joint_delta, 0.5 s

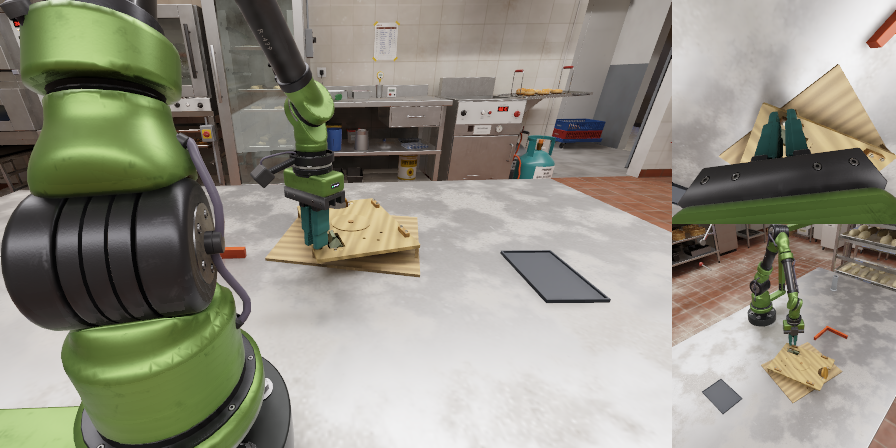R joints -10 20 -30 125 4 45 0, 313 -100 57, 0 0 -100, 69 73 -1, 11. Camera -174 -122 314, 90 -2 -43, -3 -100 -1

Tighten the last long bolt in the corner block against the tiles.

R599484603502447489105500
